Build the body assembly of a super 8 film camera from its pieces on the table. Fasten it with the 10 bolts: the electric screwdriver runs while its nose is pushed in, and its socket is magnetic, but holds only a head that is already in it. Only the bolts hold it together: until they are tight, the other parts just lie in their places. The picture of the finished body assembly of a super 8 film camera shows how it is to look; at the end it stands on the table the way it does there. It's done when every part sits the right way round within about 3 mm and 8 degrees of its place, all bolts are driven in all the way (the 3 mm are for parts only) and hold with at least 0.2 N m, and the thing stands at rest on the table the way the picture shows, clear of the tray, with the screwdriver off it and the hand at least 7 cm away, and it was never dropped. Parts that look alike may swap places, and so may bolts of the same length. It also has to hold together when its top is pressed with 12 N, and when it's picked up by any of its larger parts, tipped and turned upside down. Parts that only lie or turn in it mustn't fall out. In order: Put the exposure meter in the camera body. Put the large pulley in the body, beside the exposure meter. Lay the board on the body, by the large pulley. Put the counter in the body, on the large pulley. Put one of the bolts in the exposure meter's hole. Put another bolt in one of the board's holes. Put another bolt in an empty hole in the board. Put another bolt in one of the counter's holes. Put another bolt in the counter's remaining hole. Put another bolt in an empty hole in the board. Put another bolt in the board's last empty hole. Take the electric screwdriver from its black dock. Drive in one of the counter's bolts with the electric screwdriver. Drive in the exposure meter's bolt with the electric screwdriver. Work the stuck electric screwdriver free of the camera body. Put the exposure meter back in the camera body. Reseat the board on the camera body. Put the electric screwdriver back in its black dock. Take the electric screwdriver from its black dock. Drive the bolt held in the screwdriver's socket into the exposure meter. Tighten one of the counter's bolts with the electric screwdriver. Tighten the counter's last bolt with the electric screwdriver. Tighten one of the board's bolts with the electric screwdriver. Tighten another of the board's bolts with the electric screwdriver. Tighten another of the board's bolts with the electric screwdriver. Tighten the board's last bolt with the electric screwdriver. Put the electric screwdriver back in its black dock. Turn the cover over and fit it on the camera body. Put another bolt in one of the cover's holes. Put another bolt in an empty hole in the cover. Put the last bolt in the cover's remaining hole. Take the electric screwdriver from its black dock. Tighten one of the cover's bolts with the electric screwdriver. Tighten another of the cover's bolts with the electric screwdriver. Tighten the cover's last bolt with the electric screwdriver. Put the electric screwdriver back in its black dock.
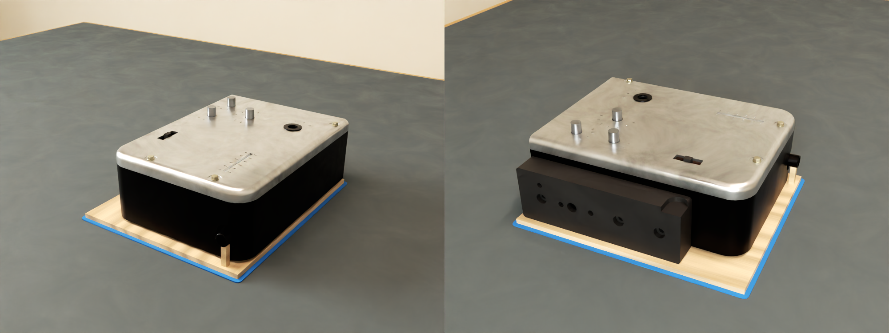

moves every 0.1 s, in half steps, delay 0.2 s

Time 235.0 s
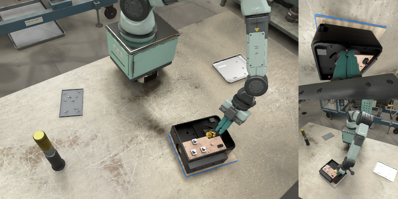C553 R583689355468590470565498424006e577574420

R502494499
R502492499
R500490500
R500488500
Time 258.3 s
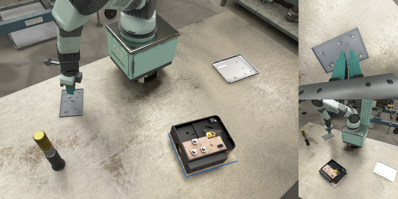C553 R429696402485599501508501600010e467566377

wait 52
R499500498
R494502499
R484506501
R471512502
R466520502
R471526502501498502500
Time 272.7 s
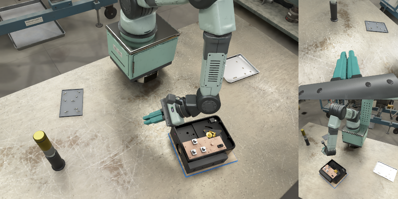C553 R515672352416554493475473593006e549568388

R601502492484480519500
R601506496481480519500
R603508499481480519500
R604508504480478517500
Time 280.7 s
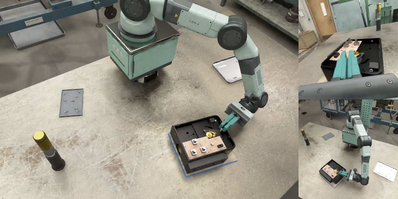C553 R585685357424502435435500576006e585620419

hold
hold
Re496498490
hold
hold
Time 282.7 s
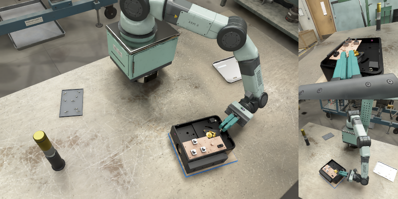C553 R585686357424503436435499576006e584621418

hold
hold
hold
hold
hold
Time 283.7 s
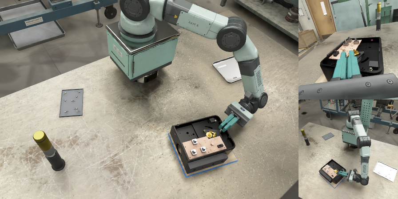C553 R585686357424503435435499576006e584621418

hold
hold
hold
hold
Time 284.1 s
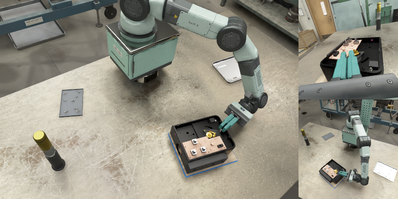C553 R585686357424503435435499576006e584621418

hold
hold
hold
hold
hold
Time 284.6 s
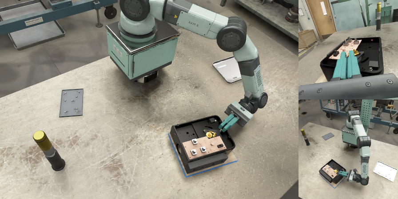C553 R585686357424503435435499576006e584621418

R500500500500500500514
R500500500500500500504
hold
hold
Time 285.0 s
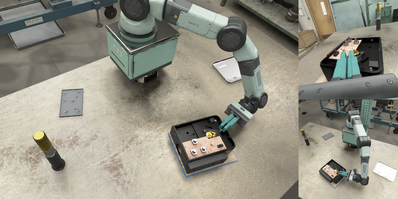C553 R585686357424503435435499576006e584621418

hold
hold
hold
hold
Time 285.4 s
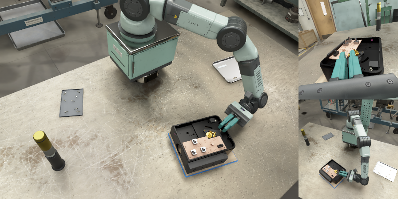C553 R585686357424503435435499576010e584621418

hold
hold
hold
hold
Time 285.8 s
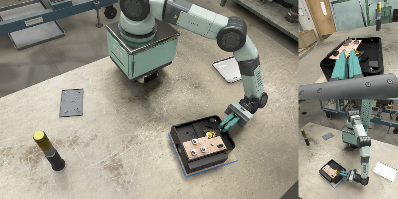C553 R585686357424503435435499576010e584621418

hold
hold
hold
hold
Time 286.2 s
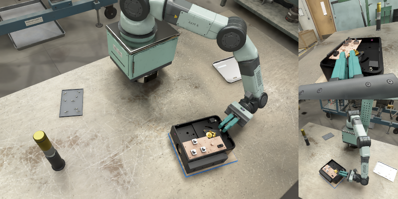C553 R585686357424503435435499576010e584621418

hold
hold
hold
hold
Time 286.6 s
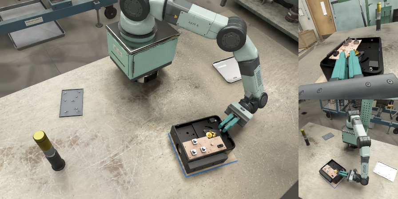C553 R585686357424503435435499576010e584621418

hold
hold
hold
hold
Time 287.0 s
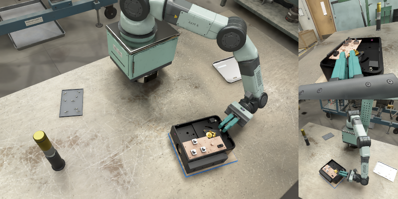C553 R585686357424503435435499576010e584621418

hold
hold
hold
hold
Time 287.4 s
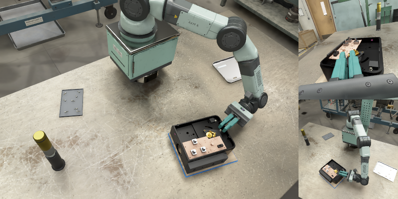C553 R585686357424503435435499576010e584621418

hold
hold
hold
hold
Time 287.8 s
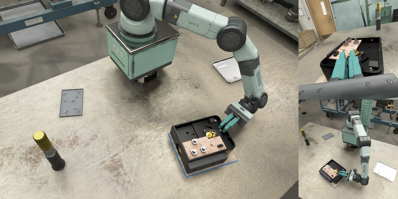C553 R585686357424503435435499576010e584621418

hold
hold
hold
hold
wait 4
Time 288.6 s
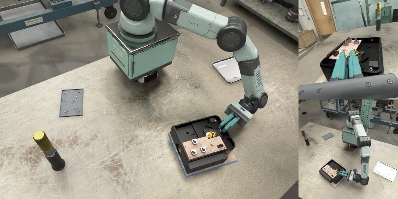C553 R585686357424503435435499576010e584621418

hold
hold
hold
hold
R500498500
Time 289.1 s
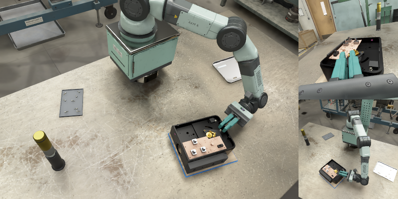C553 R585686357424503435435499576010e584621418

R500492500
R500486500
R500482500503500501500
R500480500510498505505
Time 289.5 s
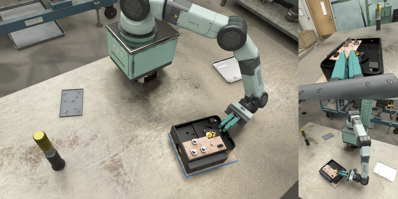C553 R585685357424503435435499576010e585619418

R501484497524498509500
R501490497540496515500
R499490498556490522497
R499490498566486527500
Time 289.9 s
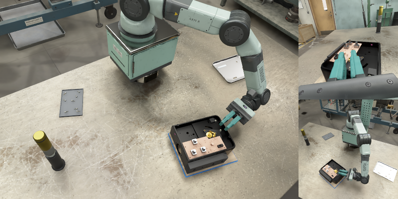C553 R585681357425509435435481573015e584612417

R501490497570482529500
R499492498570480529500
R500492500567476529500
R501492497566472527500
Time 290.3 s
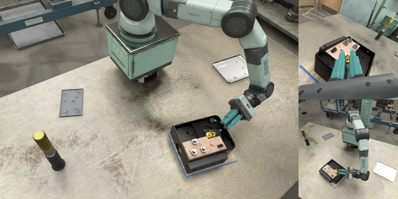C553 R585679356429526435436436543012e581598411

R501494497567466529500
R502494499565464528500
R502496499562460528500
R501496497562458528500
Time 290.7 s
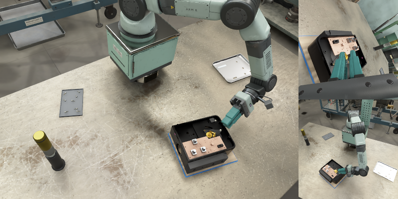C553 R585678356436542435446416499012e576589407

R499498498557456528500
R501498497555452525500
R502500499552448524500
R501498497551446525500
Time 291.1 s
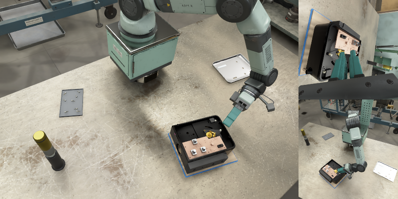C553 R585677356446558438474419447012e569579401

R502500499548442524500
R502502499546440521500e452472468
R500504500543438520500
R501502497539436521500
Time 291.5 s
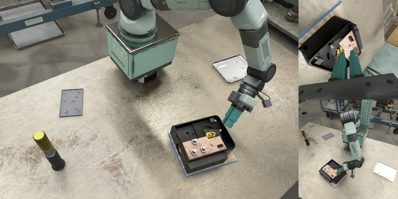C553 R585677355460571443515444419012e561572396

R502504499536434520500
R501504497532432518500
R501506497529430517500
R502506499526428515500
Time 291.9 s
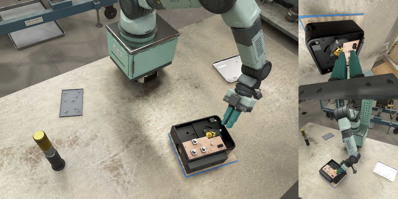C553 R586678355474582448561472426012e551566390

R500508500523428514500
R502508499520426513500
R502508496516424511500
R502508499512426509500
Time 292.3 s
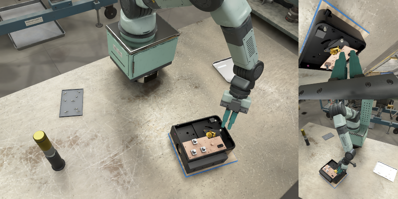C553 R586679354491589455594492466012e542563386

R500508500509434506500e462498481
R500508500508444505500
R500508500504462502500
R500508500501478502500
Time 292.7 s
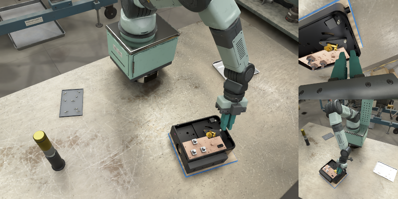C553 R586681354507592462599500517012e534562382

R500510500
R500510500500498500500
R502508499
hold
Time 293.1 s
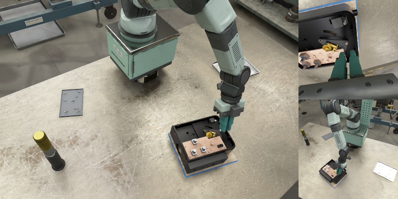C553 R586683354511593464595500531012e532562380

hold
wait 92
R500502500499500498500
R498502501498500497500
R499504503495500492500
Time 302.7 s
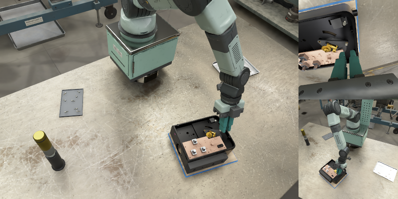C553 R586683354511593464595500531012e532563380

R498506501491500485500
R498512504489500483500
R499516503492500486500
R501518502495500492500
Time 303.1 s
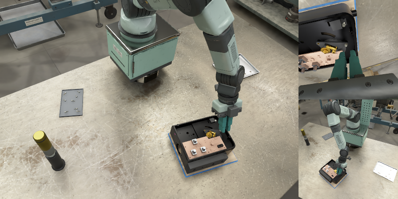C553 R586684354517590460595495531012e531563379

R500516500
R500512500
R500508500
R500506500
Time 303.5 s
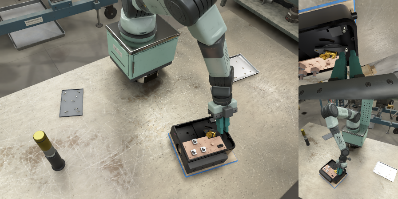C553 R586688355523587457595490531012e529568375

hold
hold
R500500500500500500488
hold
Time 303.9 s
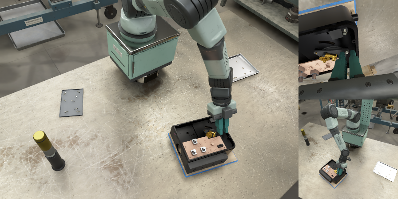C553 R586689355523587457595490531012e529569375

hold
hold
hold
hold
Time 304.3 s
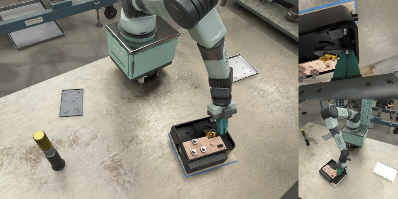C553 R586689355523587457595490531006e529569375

hold
hold
hold
Re581456570
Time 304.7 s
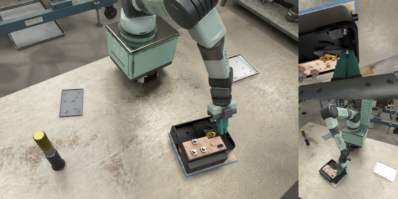C553 R586689355523587457595490531006e529569375

hold
hold
hold
hold
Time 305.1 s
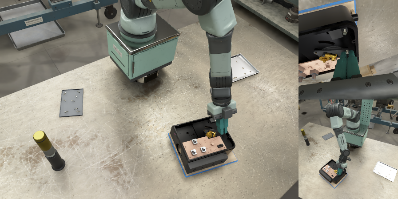C553 R586689355524587457594490532006e539564383

hold
hold
hold
hold
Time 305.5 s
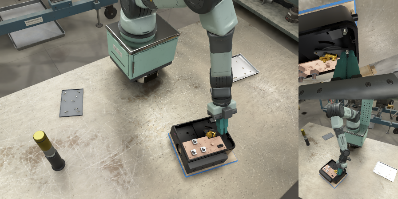C553 R586689355523587457595490531006e540564384

hold
hold
hold
hold
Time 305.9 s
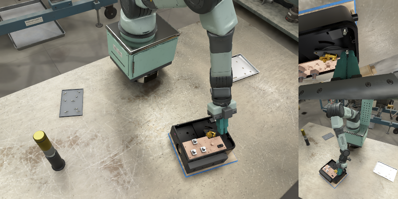C553 R586689355523587457595490531006e540564384

hold
hold
hold
hold
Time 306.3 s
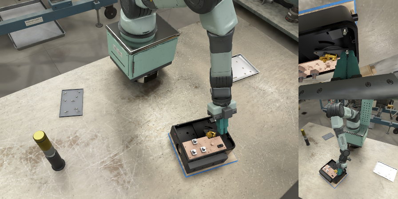C553 R586689355523587457595490531006e540564384

hold
hold
hold
hold
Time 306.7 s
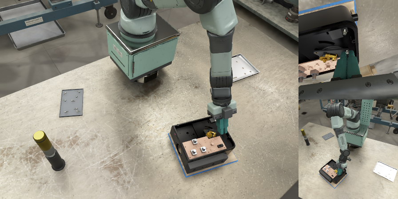C553 R586689355523587457595490531006e540564384

hold
hold
hold
hold
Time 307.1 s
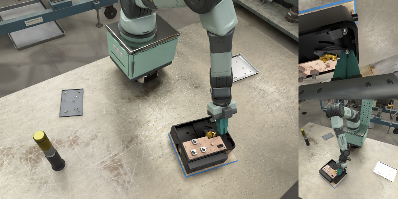C553 R586689355523587457595490531006e540564384

hold
hold
hold
hold
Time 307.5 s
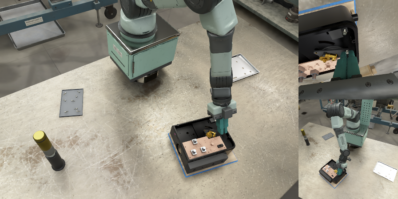C553 R586689355523587457595490531006e540564384

hold
hold
hold
hold
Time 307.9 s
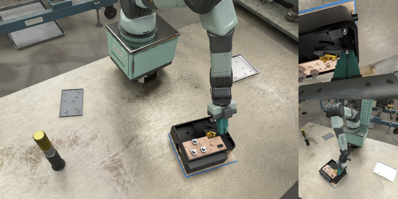C553 R586689355523587457595490531006e540564384

hold
hold
hold
hold
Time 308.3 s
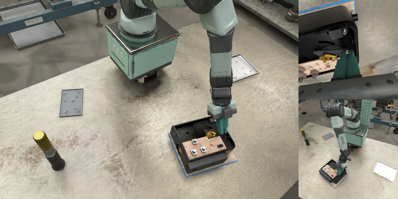C553 R586689355523587457595490531006e540564384

hold
hold
hold
hold
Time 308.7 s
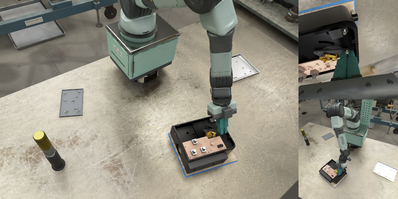C553 R586689355523587457595490531006e540564384

hold
hold
hold
hold
